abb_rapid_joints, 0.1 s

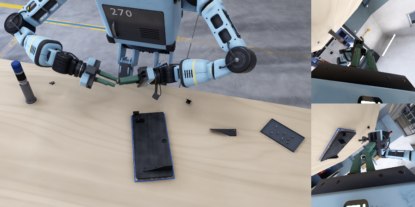R joints 65 47 -71 117 -69 36 -36, 360 -18 157, -9 93 -36, -91 7 41, 14. L joints 79 43 -120 124 -84 -52 71, 352 18 161, 56 -82 13, 39 40 83, 18. Torso joints 453. Base. Camera 1184 347 959, -67 -15 -72, -23 97 1
T_ROB_R: MoveAbsJ [64.6,47.5,-71.3,116.7,-69.0,35.7,-36.0], vmax, fine, tool0;
T_ROB_R: g_MoveTo 14.5;
T_ROB_L: MoveAbsJ [78.6,43.0,-119.8,123.5,-83.7,-52.4,70.7], vmax, fine, tool0;
T_ROB_L: g_MoveTo 17.5;
Set_torso [453.0];
Set_base [0.0,0.0,0.0];

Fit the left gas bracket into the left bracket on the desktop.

T_ROB_R: MoveAbsJ [64.7,46.9,-71.6,116.5,-69.5,35.5,-35.6], vmax, fine, tool0;
T_ROB_L: g_MoveTo 15.2;
